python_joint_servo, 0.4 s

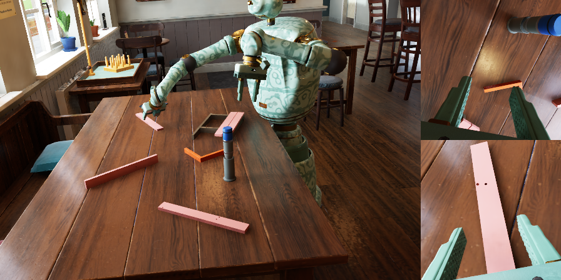R joints 85 23 -96 54 93 -125 -8, 613 -366 48, -4 -72 -69, -100 6 1, 62. L joints 104 62 -75 108 130 -122 -22, 513 320 271, 21 1 -98, 92 -34 19, 47. Torso joints 254. Base. Camera 1360 1378 683, -49 -78 -39, -83 56 -6
right.servo_j([1.490, 0.403, -1.680, 0.941, 1.618, -2.179, -0.134])
right.gripper.move(0.062)
left.servo_j([1.820, 1.075, -1.303, 1.886, 2.274, -2.133, -0.383])
left.gripper.move(0.047)
torso.move(0.254)
base.move(0.000, 0.000, 0.000)

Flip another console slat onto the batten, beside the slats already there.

right.servo_j([1.439, 0.377, -1.683, 0.864, 1.533, -2.073, -0.201])
